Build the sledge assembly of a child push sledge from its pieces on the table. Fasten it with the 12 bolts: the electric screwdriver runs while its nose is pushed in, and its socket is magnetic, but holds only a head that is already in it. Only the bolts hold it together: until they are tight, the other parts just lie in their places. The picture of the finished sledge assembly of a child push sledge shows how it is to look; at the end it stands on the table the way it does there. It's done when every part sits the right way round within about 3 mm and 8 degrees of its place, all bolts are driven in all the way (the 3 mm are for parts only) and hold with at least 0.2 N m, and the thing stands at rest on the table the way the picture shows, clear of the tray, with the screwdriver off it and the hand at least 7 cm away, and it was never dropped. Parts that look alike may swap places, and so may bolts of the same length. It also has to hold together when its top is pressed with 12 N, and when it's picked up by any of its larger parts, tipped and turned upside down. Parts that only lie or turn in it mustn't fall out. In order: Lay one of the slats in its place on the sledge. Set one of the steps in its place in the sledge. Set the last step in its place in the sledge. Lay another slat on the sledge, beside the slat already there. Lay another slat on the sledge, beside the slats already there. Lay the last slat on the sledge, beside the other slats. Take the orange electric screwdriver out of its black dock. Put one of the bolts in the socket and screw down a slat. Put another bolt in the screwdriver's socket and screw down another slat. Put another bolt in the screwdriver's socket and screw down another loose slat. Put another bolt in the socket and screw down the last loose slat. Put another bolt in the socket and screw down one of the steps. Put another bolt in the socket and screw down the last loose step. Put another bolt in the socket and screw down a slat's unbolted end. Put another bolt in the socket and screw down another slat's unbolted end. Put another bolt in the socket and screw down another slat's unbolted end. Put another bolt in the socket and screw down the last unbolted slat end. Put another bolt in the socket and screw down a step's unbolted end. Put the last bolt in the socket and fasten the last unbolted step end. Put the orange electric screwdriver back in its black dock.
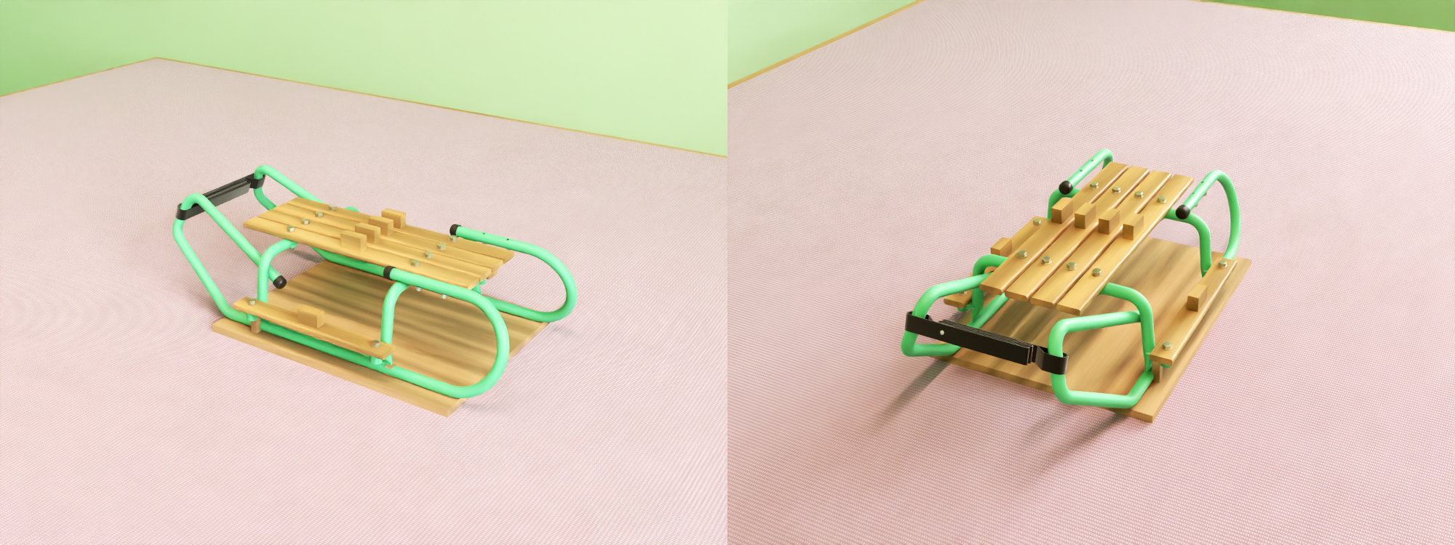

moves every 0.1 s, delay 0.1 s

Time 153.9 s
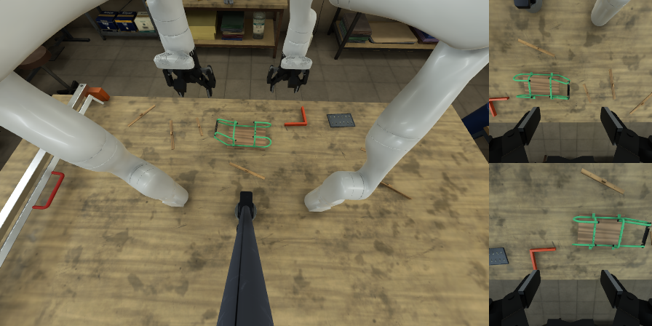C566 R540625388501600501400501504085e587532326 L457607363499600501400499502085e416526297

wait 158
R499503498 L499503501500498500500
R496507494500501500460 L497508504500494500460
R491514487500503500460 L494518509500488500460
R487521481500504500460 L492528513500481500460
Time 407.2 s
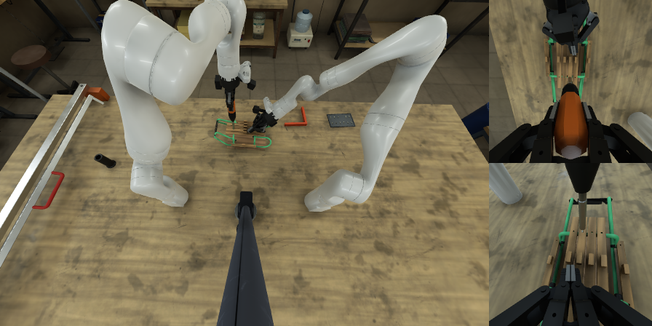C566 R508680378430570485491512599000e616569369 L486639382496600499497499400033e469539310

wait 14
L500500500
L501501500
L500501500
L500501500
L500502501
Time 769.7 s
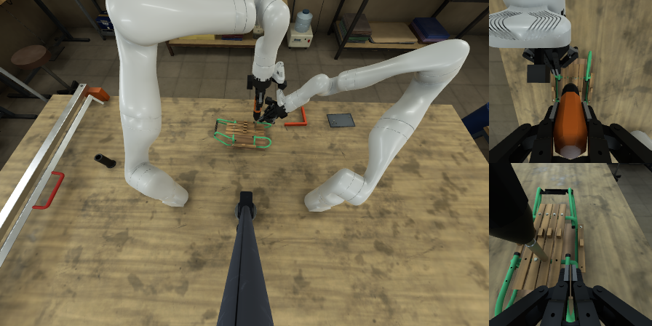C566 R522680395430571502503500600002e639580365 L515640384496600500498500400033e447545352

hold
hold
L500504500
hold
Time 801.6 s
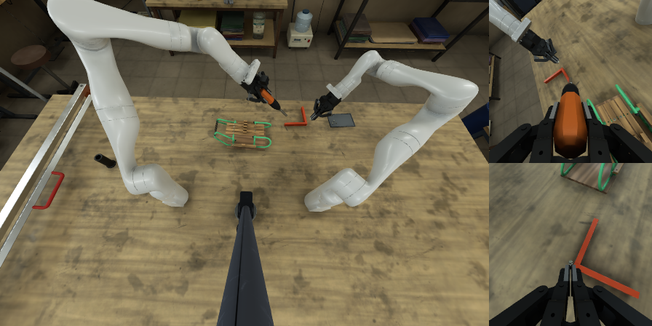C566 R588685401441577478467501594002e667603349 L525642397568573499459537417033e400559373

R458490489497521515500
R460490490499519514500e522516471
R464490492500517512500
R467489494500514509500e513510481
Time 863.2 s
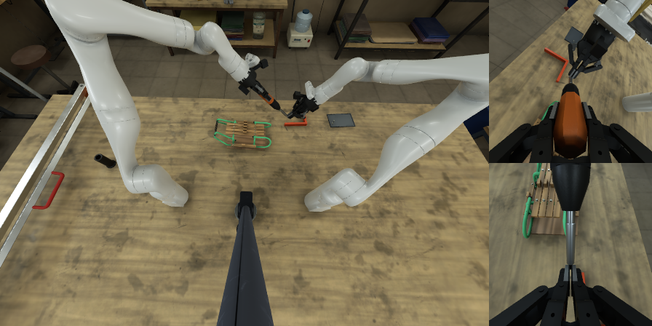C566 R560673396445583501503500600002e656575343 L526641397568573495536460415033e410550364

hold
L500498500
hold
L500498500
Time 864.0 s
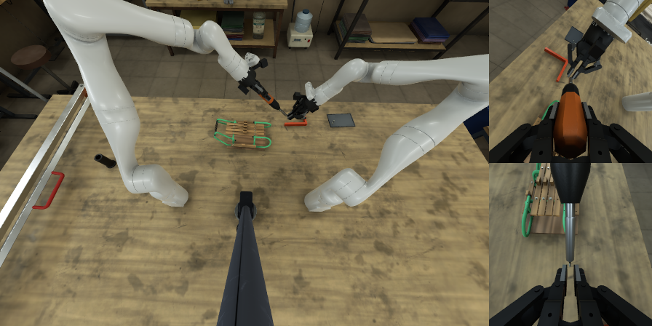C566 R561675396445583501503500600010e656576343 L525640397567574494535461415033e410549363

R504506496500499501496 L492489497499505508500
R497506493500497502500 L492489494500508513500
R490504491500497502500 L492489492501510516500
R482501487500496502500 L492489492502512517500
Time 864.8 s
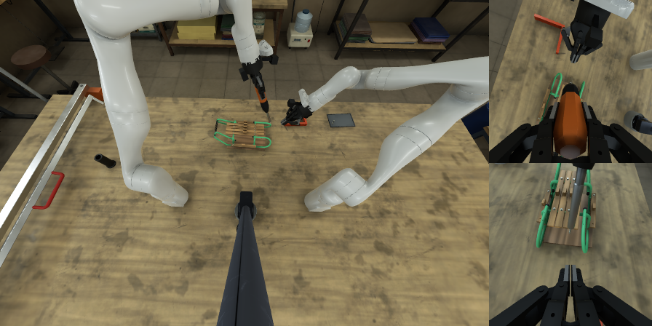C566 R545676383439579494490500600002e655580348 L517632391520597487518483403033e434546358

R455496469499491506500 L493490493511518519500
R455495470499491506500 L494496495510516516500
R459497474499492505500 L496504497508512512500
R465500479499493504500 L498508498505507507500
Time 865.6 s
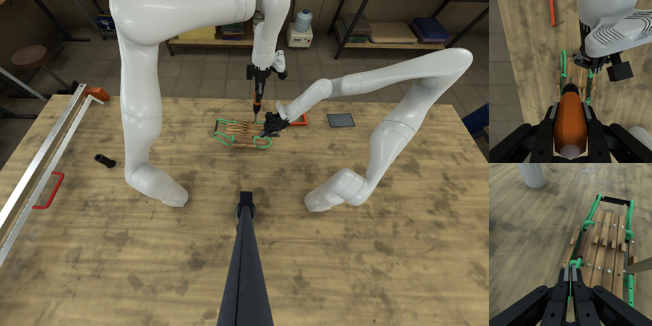C566 R521678368433572482474500596002e644586364 L514634389496600500498500400033e447546353

R500509500
R501507501
R501504502
R501504502
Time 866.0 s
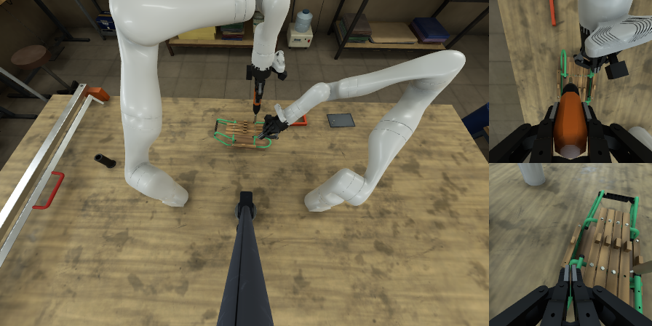C566 R521680368433571482473500596001e644588365 L514634389496600500498500400033e447546353

hold
hold
hold
hold
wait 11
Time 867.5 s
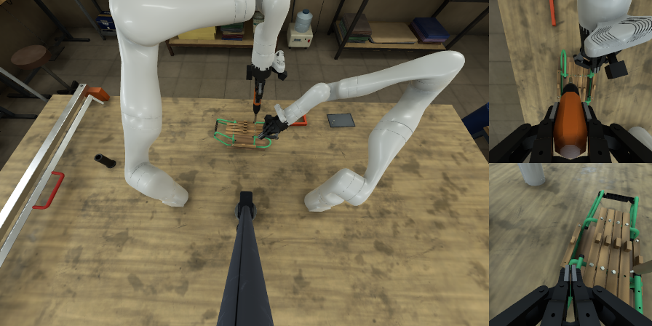C566 R521680368432571482473500596001e644588365 L514634389496600500498500400033e447546353

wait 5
L500500500
L501502500
L501504500
L501506501
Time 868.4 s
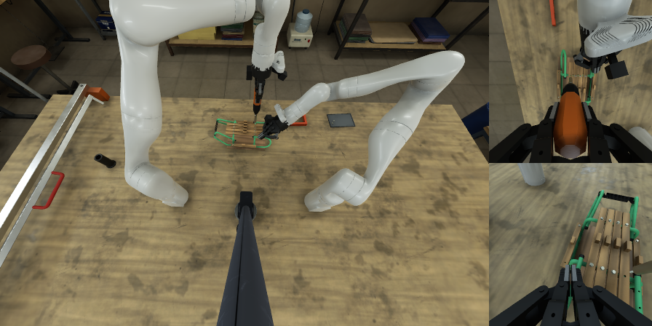C566 R521680368432571482473500596001e644588365 L514635389496600500498500400033e447547354

L501505501
L501504501
L501502500
hold
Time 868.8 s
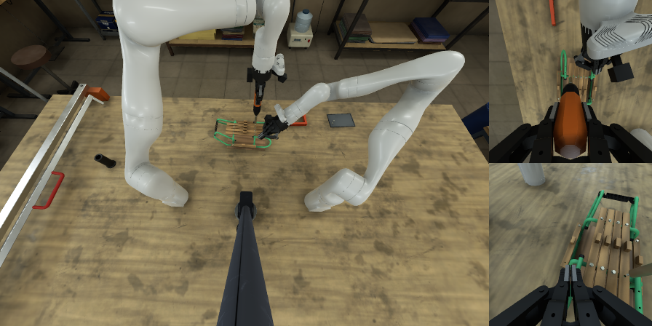C566 R521680368432571482473500596001e644588365 L515637389496600500498500400033e448547354

L500500500
hold
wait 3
L501499500
L501500500
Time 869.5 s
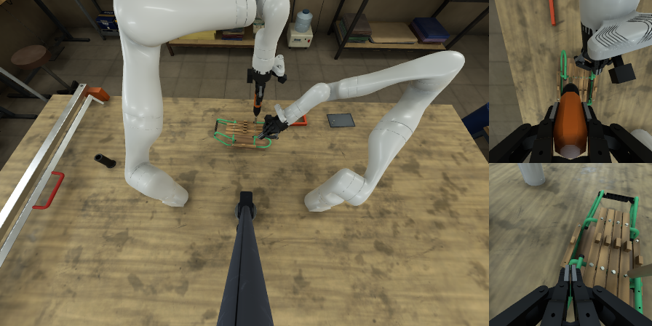C566 R521680368432571482473500596001e644588365 L515638389496600500498500400033e448547354

hold
L500500500
L500500499
hold
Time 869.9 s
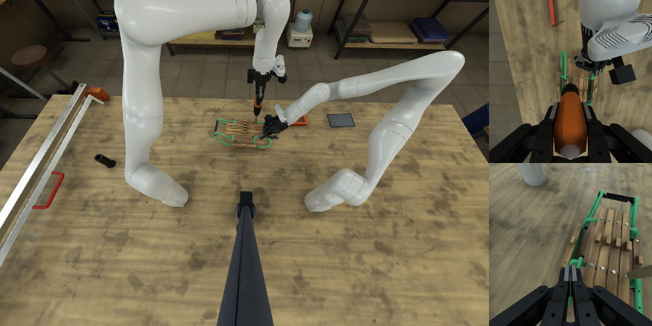C566 R521680368432571482473500596001e644588365 L515638389496600500498500400033e448547354

hold
hold
hold
L500499500
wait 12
L500500500
L500502500
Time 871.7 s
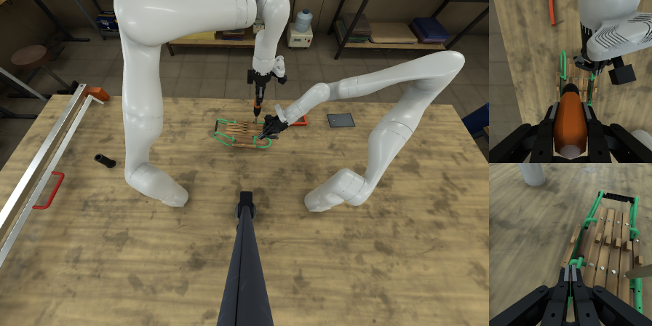C566 R521680368432571482473500596001e644588365 L515639389496600500498500400033e448547354

L500502500
L500502500
L500501500
L500502500
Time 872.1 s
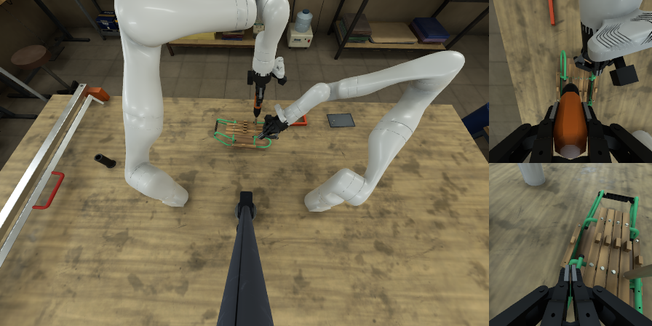C566 R521680368432571482473500596001e644588365 L515640389496600500498500400033e448548355

L500503500
L500504500
L500505501
L500505501
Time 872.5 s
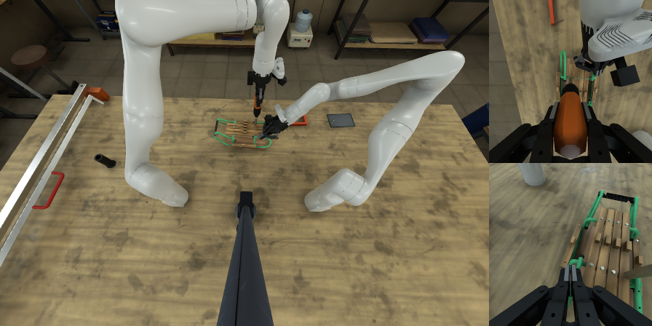C566 R521680368432571482473500596001e644588365 L515640389496600500498500400033e448548355

hold
L499504500
hold
L499504500
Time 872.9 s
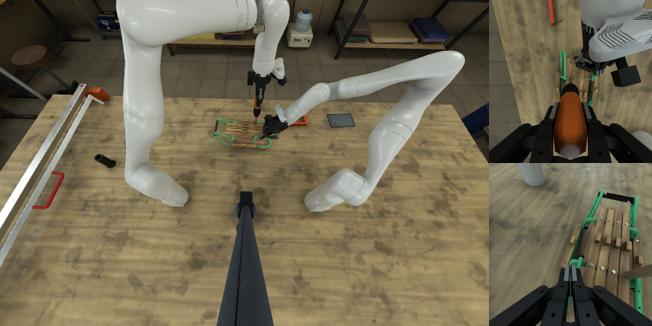C566 R521680368432571482473500596001e644588365 L515641389496600499498499400033e448548355

hold
hold
hold
L500504500
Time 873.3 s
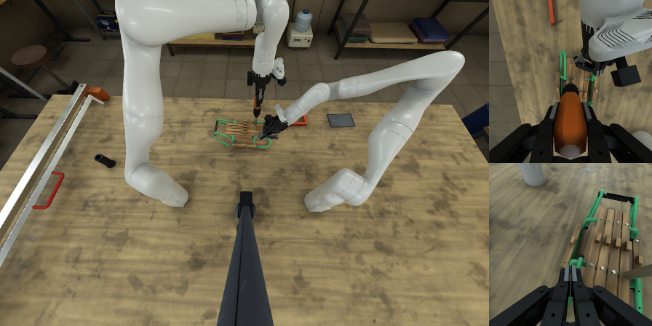C566 R521680368432571482473500596001e644588365 L515641389496600500498499400033e448548355

hold
hold
hold
L499504500
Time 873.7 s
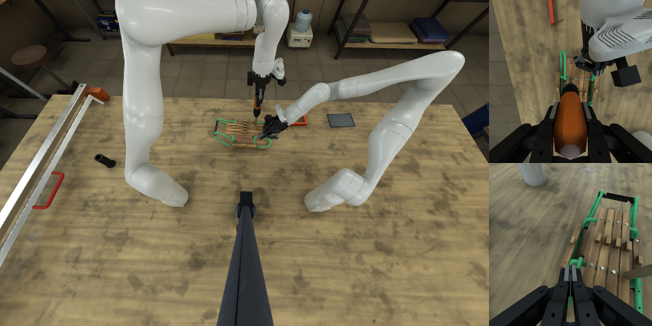C566 R521680369432571482473500596001e644588365 L515641389496600500498500400033e448548355

hold
L499505500
hold
L500505501
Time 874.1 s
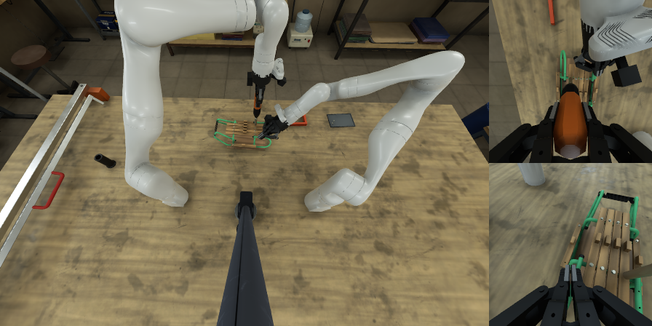C566 R521680369432571482473500596001e644588365 L515641389496600500498500400033e448548355

hold
hold
hold
L499505500
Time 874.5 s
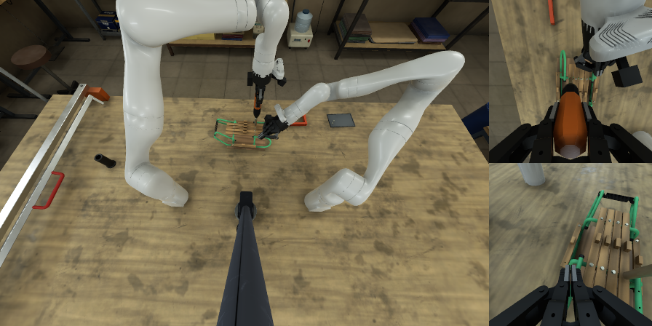C566 R521680369432571482473500596001e644588365 L515641389496600499498499400033e448548355

hold
L499505500
hold
hold
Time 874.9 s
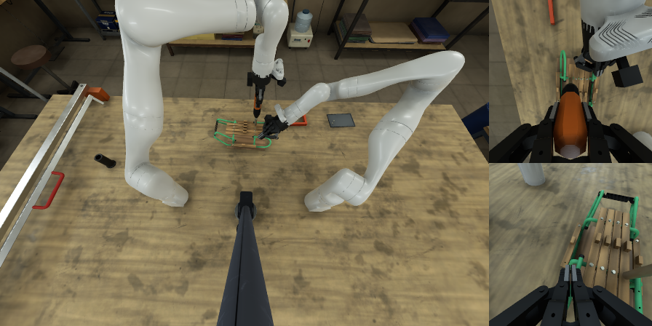C566 R521680369432571482473500596001e644588365 L515642389496600500498499400033e448548355

hold
L500504500
hold
hold
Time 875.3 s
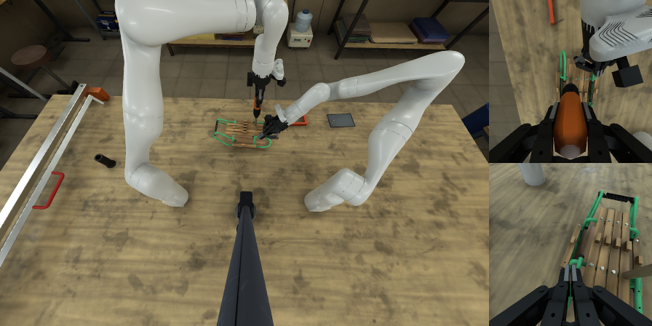C566 R521680369432571482473500596001e644588365 L515641389496600500498500400033e448548355

L499505500
hold
hold
hold
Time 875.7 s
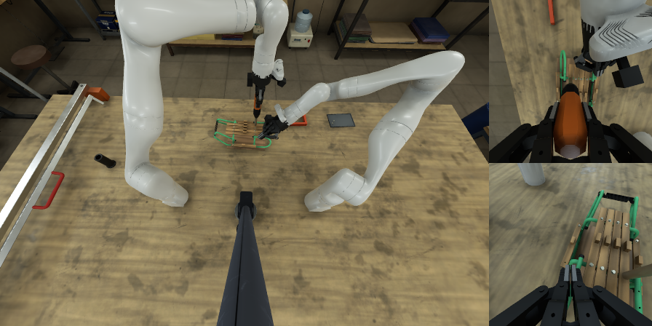C566 R521680369432571482473500596001e644588365 L515642389496600500498500400033e448548355

hold
L500505501
hold
L499505500
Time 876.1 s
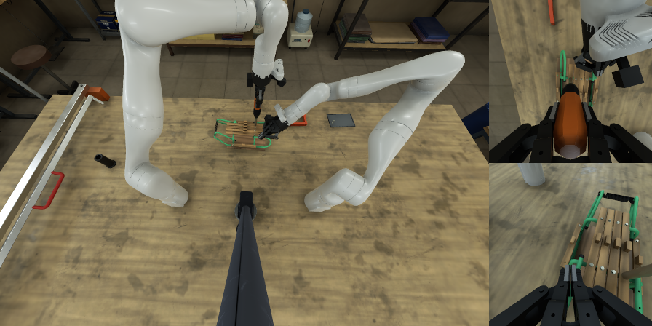C566 R521680369432571482473500596001e644588365 L515642389496600499498499400033e448548355

L499505500
hold
hold
hold
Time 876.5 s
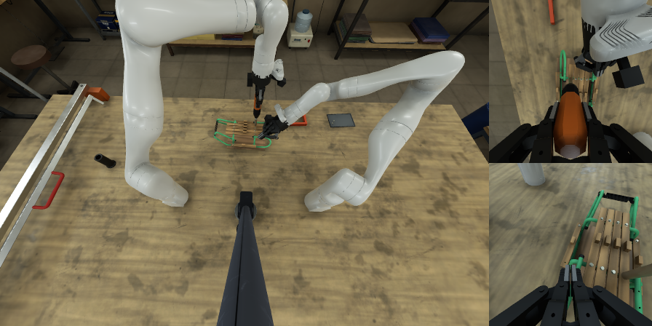C566 R521680369432571482473500596001e644588365 L515642389496600499499499400033e448548355

hold
hold
hold
hold
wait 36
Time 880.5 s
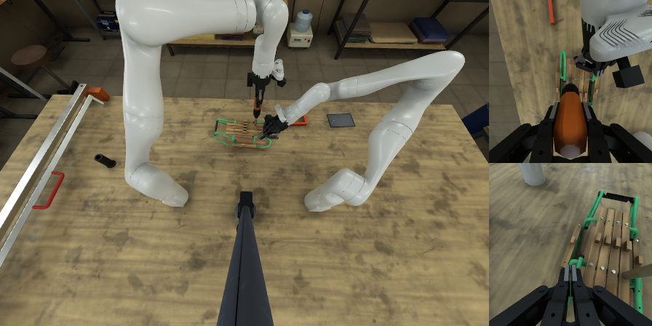C566 R521680369432571482473500596002e644588365 L515642389496600500498499400033e448548355

hold
hold
hold
hold
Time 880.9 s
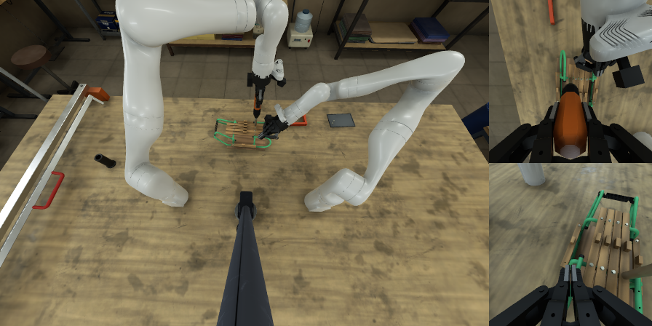C566 R521680369432571482473500596002e644588365 L515642389496600500498499400033e448548355

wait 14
L499504500
L499502500
L500501500
L500499500
L500498500
L500496500
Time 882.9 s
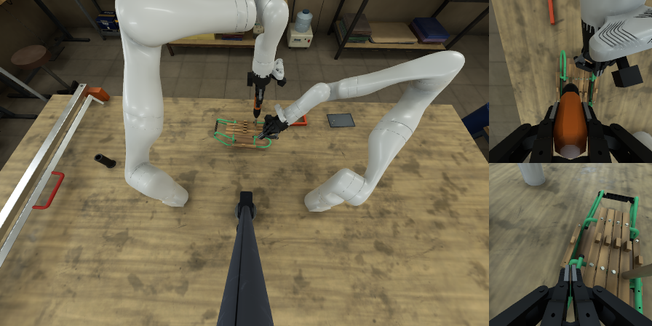C566 R521680369432571482473500596002e644588365 L515641389496600500498500400033e448548355

R501501501 L500492500
R501497501 L500484501
R502493501500500499510 L501476501501501499500
R506490503500503498500 L502471500502504497500
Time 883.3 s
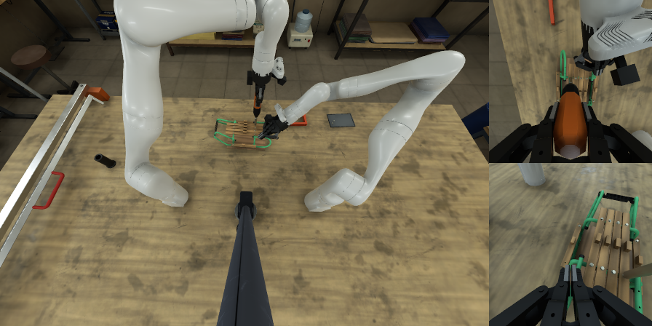C566 R521679369433572482474500596002e644587365 L515637389496600500498500400033e448547354

R513489505500506497500 L503466501504506494500
R523491509501511496500 L504465505506510490500
R531495512501516494500 L506471506507514486500
R539500513500519492500 L508482507508516483500e457487491
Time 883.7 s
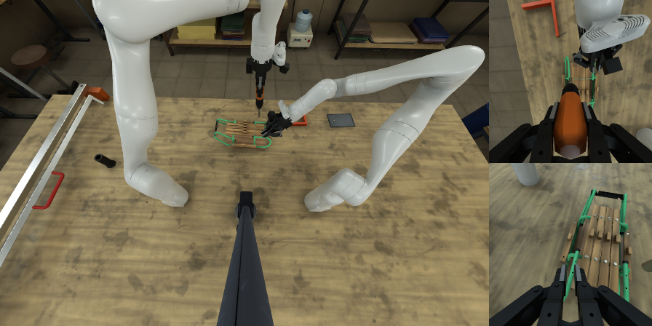C566 R530675372435576492489500599012e646575354 L517624391511599507483509402033e439541348

R544504512500520492500 L509489508508516480500e449493501
R547506513500521492500 L510496508506517479500e447500509
R545507514499522491500 L509499508504516478500
R545507516498523490500 L510504508502515478500
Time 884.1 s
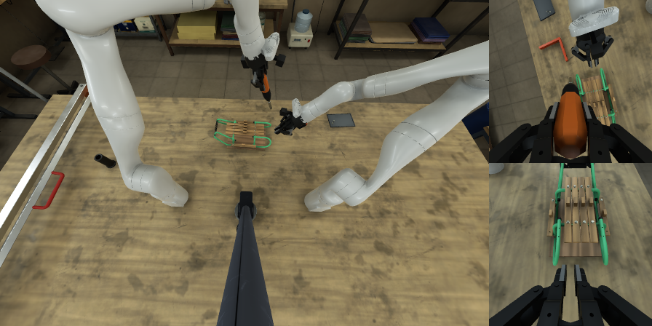C566 R549677377446583510519501598012e644560338 L521621394541590510466526410033e418540350

R549507517497524490500 L509513507501513480500
R553507519497525490500 L507523506500511482500
R553507519496525490500 L506533504499508486500
R551506519495525491500 L504537503498505491500
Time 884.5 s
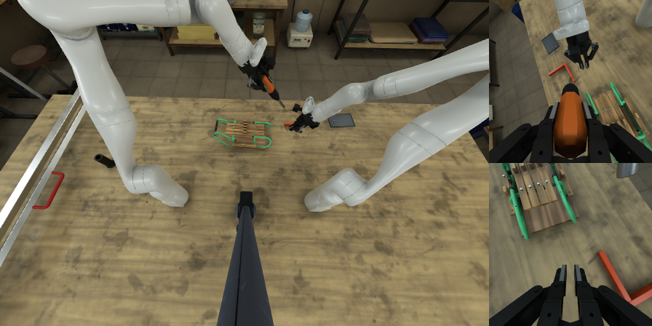C566 R567680384461590521549501587012e634548330 L524629396562578503460535416033e404550363

R552506519494525491500 L503533501498503494500
R553506519493525492500 L501524501499502496500
R552506518492525493500 L500514501
R551507516491525493500 L500506500
